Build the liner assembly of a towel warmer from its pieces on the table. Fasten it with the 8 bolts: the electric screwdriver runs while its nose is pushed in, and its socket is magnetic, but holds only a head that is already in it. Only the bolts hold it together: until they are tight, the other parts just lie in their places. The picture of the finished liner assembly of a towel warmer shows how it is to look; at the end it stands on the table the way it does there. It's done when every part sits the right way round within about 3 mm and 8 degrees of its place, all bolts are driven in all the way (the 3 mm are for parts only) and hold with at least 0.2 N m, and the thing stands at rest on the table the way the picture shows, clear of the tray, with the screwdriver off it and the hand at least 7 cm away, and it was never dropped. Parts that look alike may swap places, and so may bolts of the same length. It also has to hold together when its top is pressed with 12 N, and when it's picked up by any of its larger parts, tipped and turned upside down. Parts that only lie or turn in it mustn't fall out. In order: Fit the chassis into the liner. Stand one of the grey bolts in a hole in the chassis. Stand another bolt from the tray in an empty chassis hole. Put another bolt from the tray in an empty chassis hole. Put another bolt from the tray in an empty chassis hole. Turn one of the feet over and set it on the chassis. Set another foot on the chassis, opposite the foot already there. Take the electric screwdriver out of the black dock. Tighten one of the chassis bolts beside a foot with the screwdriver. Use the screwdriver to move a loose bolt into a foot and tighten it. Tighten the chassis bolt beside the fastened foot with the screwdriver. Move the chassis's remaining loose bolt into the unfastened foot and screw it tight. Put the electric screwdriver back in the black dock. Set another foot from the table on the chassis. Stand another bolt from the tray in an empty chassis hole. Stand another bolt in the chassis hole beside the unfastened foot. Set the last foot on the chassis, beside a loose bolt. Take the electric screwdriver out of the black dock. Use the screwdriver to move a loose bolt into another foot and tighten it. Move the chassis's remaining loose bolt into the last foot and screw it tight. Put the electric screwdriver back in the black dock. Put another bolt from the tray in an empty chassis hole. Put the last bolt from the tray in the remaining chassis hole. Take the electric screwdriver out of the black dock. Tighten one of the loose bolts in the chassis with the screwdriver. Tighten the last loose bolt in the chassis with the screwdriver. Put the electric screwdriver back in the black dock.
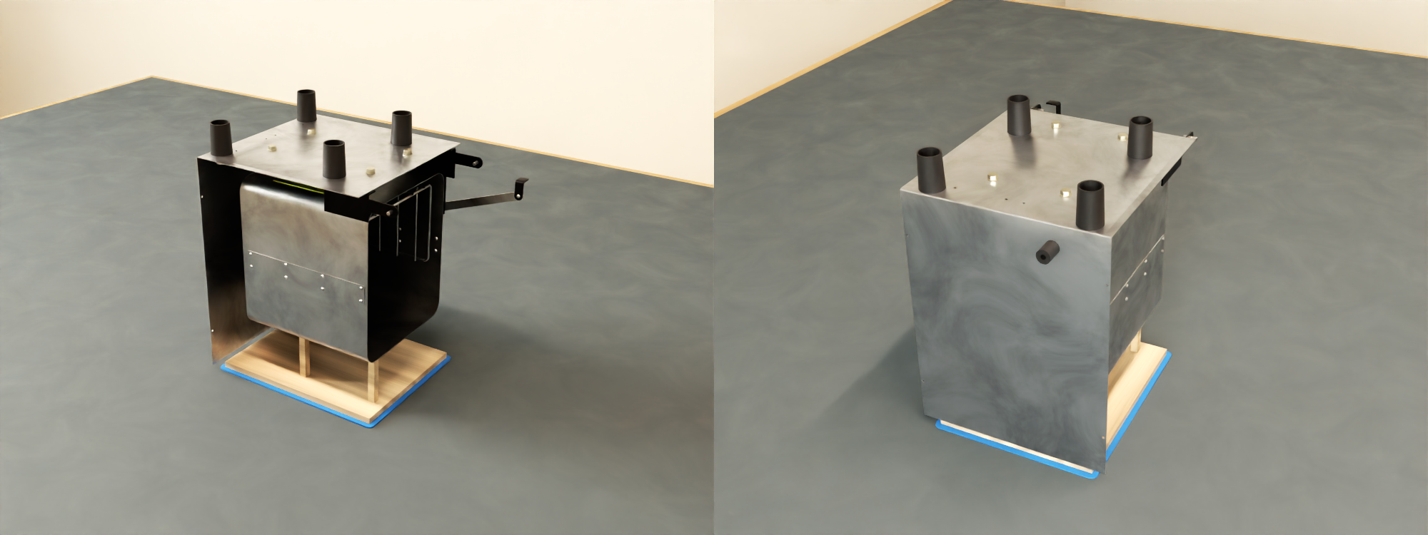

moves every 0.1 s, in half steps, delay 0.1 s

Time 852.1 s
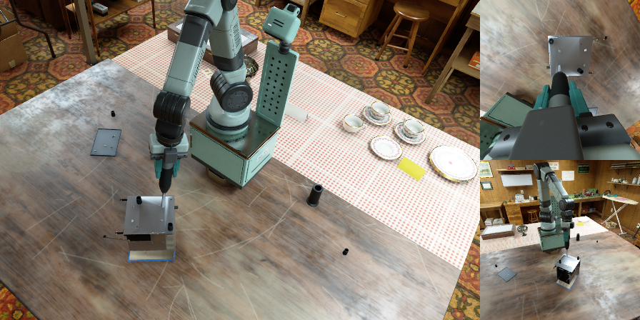C549 R471720423491599492404489475035e498617493

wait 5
R500496500
R502488500
R500478500502500498500
R493470495505500493500
R486464490509500491500
R480464489508500489500
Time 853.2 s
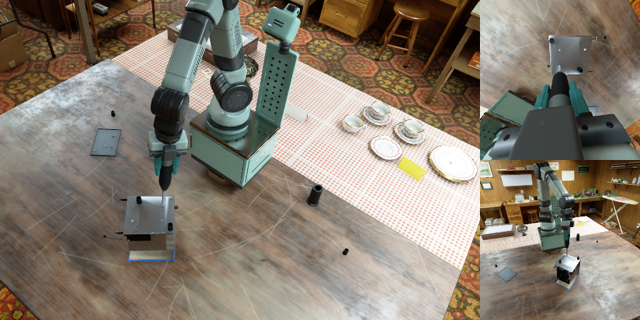C549 R471716423493600494404492474035e499617493

R474468492509500491500
R464482499505500495500e461510496
R452496505502500498500
R443502509
R443502509
